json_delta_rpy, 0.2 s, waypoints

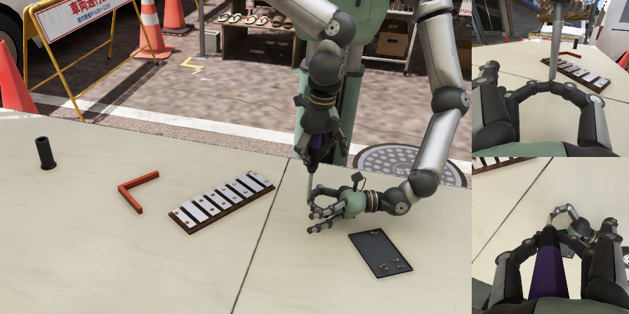R 591 22 213, -2 -1 -100, -75 66 1, 22, tips 0 -22 144, 23 87 142, 0 18 145, -23 78 145. L 592 20 74, 28 -96 0, -96 -28 0, 0, tips 0 7 129, 23 -84 142, 0 -5 130, -23 -84 142. Base. Camera 1503 81 808, -80 -23 -56, -28 96 1

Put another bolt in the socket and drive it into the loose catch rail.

{"right": {"position": {"x": -0.4, "y": 0.3, "z": 2.8}, "rotation": {"roll": 0.3, "pitch": -0.2, "yaw": 0.3}, "grip": 0.05, "thumb": {"thumb_x": 0.0, "thumb_y": 23.1, "thumb_z": -9.3}, "index": {"index_x": 0.0, "index_y": 1.9, "index_z": -1.6}, "middle": {"middle_x": 0.0, "middle_y": -34.9, "middle_z": -20.0}, "ring": {"ring_x": 0.0, "ring_y": -0.1, "ring_z": 0.1}}, "left": {"position": {"x": -0.1, "y": -0.1, "z": 0.1}, "rotation": {"roll": 0.1, "pitch": 0.0, "yaw": 0.0}, "thumb": {"thumb_x": 0.0, "thumb_y": -2.6, "thumb_z": -2.2}, "index": {"index_x": 0.0, "index_y": 0.4, "index_z": 0.2}, "middle": {"middle_x": 0.0, "middle_y": 4.3, "middle_z": -2.9}, "ring": {"ring_x": 0.0, "ring_y": 0.4, "ring_z": 0.5}}, "base": {"forward": -0.1, "left": -0.1, "turn_left": 0.0}}
